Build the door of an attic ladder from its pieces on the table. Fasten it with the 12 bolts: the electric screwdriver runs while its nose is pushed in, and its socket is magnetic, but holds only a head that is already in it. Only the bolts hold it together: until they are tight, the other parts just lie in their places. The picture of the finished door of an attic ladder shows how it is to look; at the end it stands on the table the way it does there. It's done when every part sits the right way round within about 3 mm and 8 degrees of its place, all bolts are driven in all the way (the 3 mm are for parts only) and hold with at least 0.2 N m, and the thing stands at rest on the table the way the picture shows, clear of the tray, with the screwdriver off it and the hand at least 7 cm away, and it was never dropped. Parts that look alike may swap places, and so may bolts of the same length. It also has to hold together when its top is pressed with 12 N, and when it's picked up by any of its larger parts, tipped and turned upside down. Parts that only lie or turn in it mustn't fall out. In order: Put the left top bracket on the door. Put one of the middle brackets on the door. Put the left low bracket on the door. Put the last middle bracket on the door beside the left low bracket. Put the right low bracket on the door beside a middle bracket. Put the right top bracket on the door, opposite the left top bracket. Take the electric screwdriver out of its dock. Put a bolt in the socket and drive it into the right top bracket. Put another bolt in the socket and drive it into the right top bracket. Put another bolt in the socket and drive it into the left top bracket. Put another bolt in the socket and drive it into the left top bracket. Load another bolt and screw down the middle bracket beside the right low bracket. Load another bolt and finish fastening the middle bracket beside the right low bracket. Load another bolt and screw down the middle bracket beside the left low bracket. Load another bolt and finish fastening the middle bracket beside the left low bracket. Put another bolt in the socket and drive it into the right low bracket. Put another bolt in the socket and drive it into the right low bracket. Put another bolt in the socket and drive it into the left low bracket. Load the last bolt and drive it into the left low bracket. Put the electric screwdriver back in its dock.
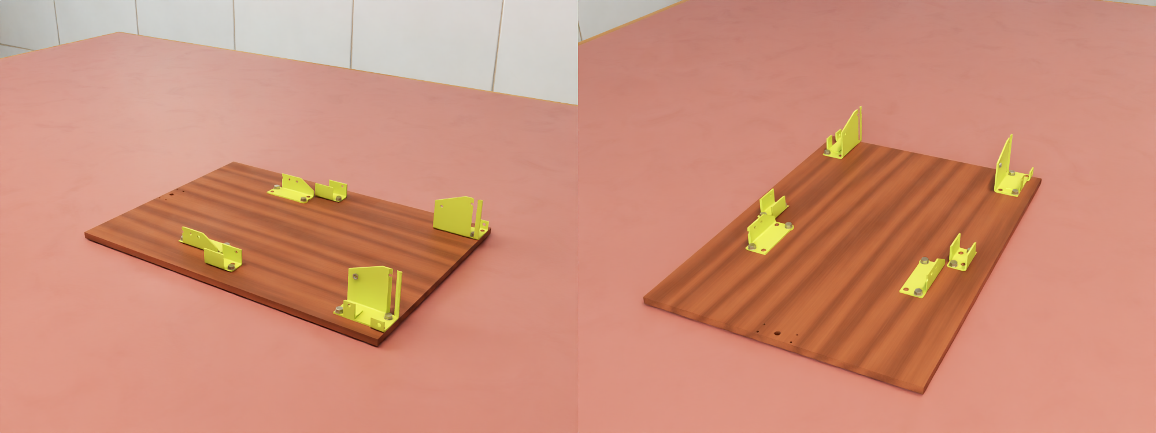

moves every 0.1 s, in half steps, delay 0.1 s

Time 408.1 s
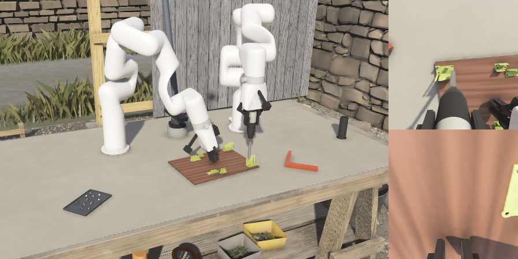C521 R527682649531594514459500591016e444554672 L562640638499600501409500459034e567549740

R499504502 L500516500
R499504502 L503510499
L503506499
L502504501
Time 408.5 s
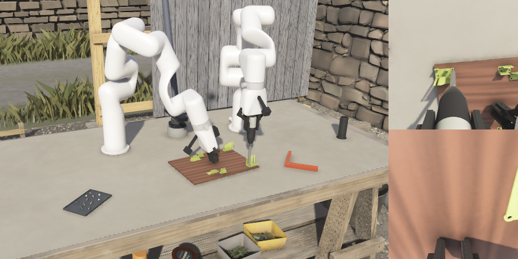C521 R526682649531594514459500591016e444554672 L563644638499600501409499459034e567549739

R497502501 L500504500
hold
L500502500
hold
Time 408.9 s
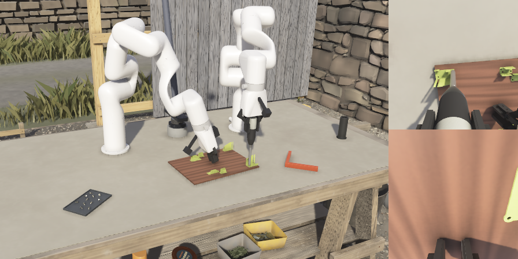C521 R526682649531594514459500591016e444554672 L563645638499600501409500459034e567549738

R500502500 L500500500
L500500500
hold
L500500500
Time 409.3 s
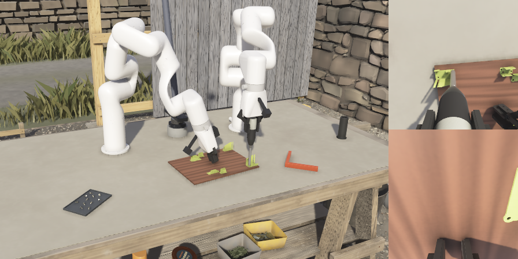C521 R526682649531594514459500591016e444554672 L563645638499600501409500459034e567549738

L501500498
hold
hold
hold
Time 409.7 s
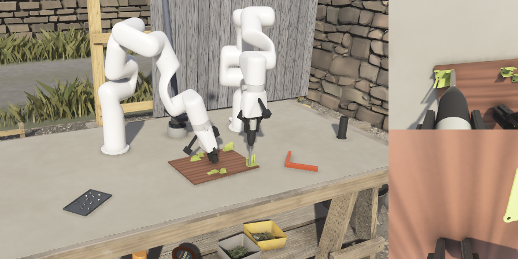C521 R526682649531594514459500591016e444554672 L563646638499600501409499459034e567549738

hold
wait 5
R499504502 L500502500
R497506501 L500506500
L500508500
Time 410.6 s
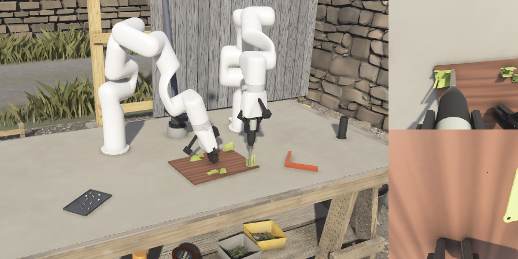C521 R526682649531594514459500591016e444554672 L563646638499600501409499459034e567549738

R497508501 L500506500498500499500
L502510501
R496510503 L502512501
L502510501
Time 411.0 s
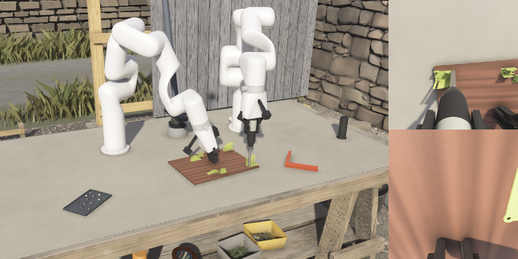C521 R526682649531594514459500591016e444554672 L563647638499600501409500459034e567549738

R496512503
hold
hold
hold
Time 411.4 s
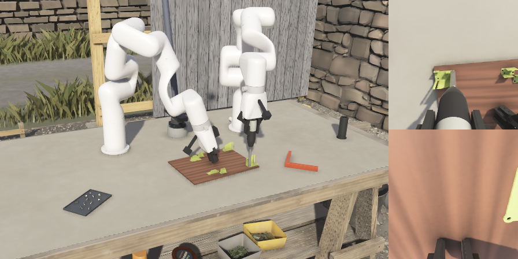C521 R526682649531594514459500591016e444554672 L563647638499600501409499459034e567549738

hold
L501510503
hold
L501512503
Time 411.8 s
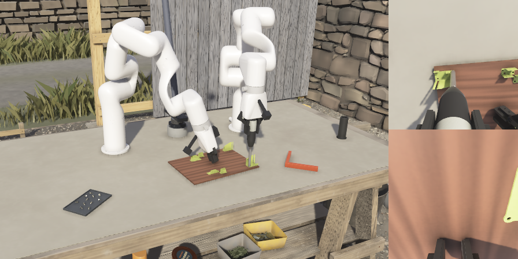C521 R526682649531594514459500591016e444554672 L563647638499600501409499459034e567549738

L500512504
L500514504
hold
hold
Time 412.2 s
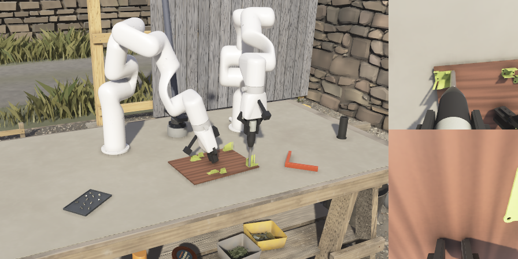C521 R526682649531594514459500591016e444554672 L563647638499600500409499459034e567549738

hold
hold
hold
hold
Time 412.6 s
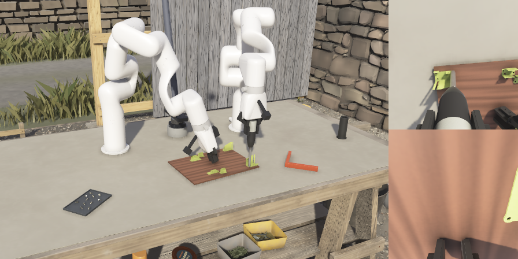C521 R526682649531594514459500591016e444554672 L563647638499600500409499459034e567549738

L501512503
hold
hold
L500512504
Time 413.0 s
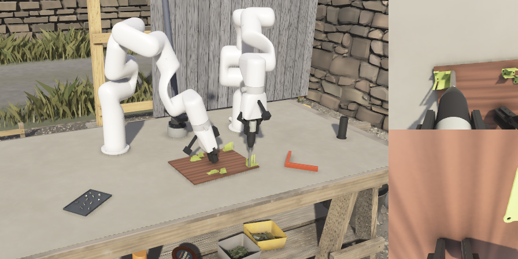C521 R526682649531594514459500591016e444554672 L563648638499600500409499459034e567549738

hold
hold
L501512503
hold
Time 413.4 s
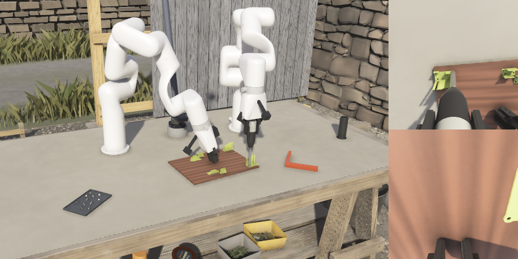C521 R526682649531594514459500591016e444554672 L563648638499600500409499459034e567549738

hold
L501512503
hold
hold
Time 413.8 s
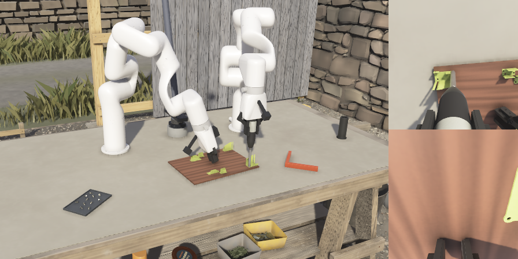C521 R526682649531594514459500591016e444554672 L563648638499600500409499459034e567549738

L500512504
hold
hold
hold
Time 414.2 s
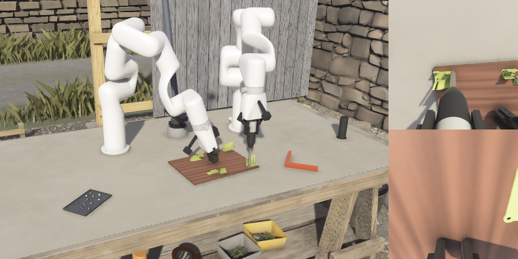C521 R526682649531594514459500591016e444554672 L563648638499600500409499458034e567549738

hold
L501512503
hold
hold
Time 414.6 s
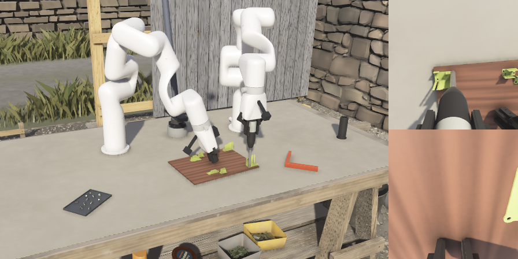C521 R526682649531594514459500591016e444554672 L563648638499600500409499459034e567549738

hold
hold
hold
hold
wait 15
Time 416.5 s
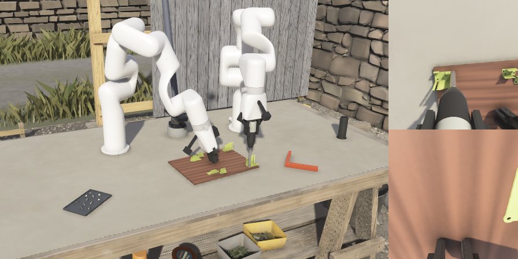C521 R526682649531594514459500591016e444554672 L563648638499600500409499459034e567549738

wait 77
L501508503
L501506503
L501502503
L501498503
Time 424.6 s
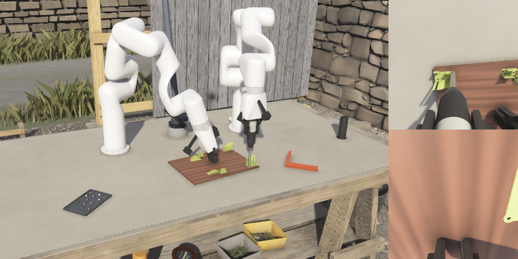C521 R526682649531594514459500591016e444554672 L563648638499600500409499459034e567549738

L500494500
L500492500
L501486498
L500480500
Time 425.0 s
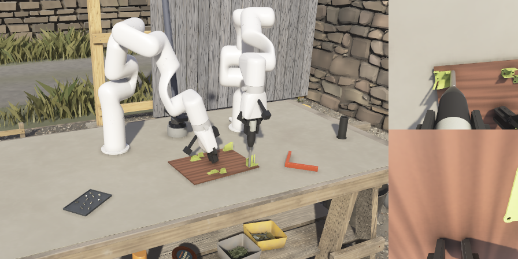C521 R526682649531594514459500591016e444554672 L563647638499600500409499459034e567549739

R496510503 L500472500
R497504501 L497466501
R497490501 L490452497
R494472499 L480446496
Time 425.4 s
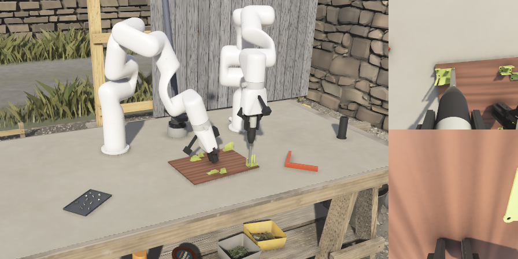C521 R526682649531594514459500591016e444554672 L563641638499600500409499459034e567549741

R488450489 L460450489
R471442477 L445454483
R451448461497498501500 L428464481
R436462451496496503500 L421472482
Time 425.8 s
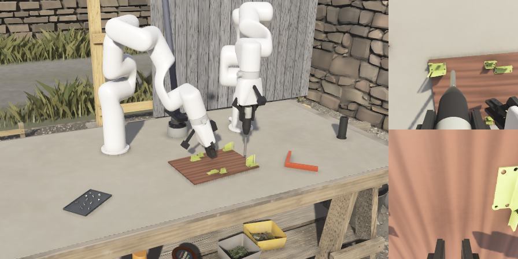C521 R522673646531594514459501591016e434550677 L554631636500600500409500459034e566549739

R424474440496496503500 L415476480
R419482439496496503500 L414478482
R416490440496494503500 L417476484
R416494438494492503500 L415478488e473510474
